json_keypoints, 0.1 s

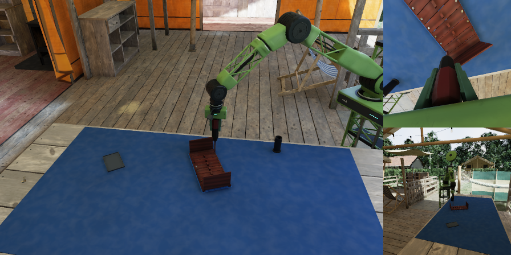R 1022 -148 187, 0 0 -100, 83 -56 0, 34. Base. Camera 1643 1026 1097, -32 -77 -56, -92 40 -3
{"arm": {"points": [1021.3, -147.7, 307.1, 999.4, -132.9, 187.0, 1044.0, -163.1, 187.2]}, "base": [0.0, 0.0, 0.000]}

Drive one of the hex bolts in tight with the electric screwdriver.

{"arm": {"points": [1021.3, -147.9, 303.3, 1012.9, -142.2, 183.3, 1030.5, -154.1, 183.3]}, "base": [0.1, -0.2, 0.000]}
